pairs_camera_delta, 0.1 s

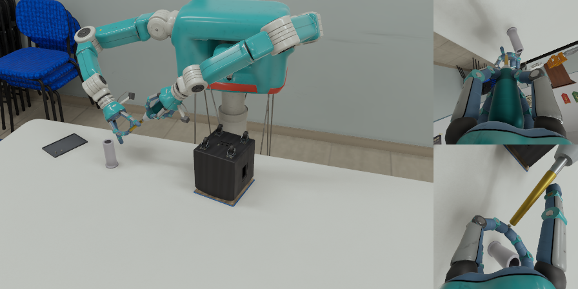R -317 -39 1552, 57 82 3, -60 44 -66, 0, tips 0 -5 111, 82 0 119, 0 6 111, -75 0 122. L -214 -112 1462, -69 43 58, -8 75 -66, 26, tips 0 20 122, 20 0 122, 0 -20 122, -21 0 122. Base. Camera 1693, -1 -84 -55

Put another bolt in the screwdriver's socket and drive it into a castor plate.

R: position x=+0 y=+0 z=+0 thumb thumb_x=+0 thumb_y=+6 thumb_z=-5 index index_x=+0 index_y=+0 index_z=+0 middle middle_x=+0 middle_y=-12 middle_z=-10 ring ring_x=+0 ring_y=+0 ring_z=+0 | L: position x=-1 y=+4 z=+1 grip=-15 thumb thumb_x=+1 thumb_y=-30 thumb_z=-20 index index_x=-42 index_y=+2 index_z=-37 middle middle_x=+2 middle_y=+41 middle_z=-34 ring ring_x=+40 ring_y=+2 ring_z=-33 | base forward=+0 left=+0 turn_left=+0.0
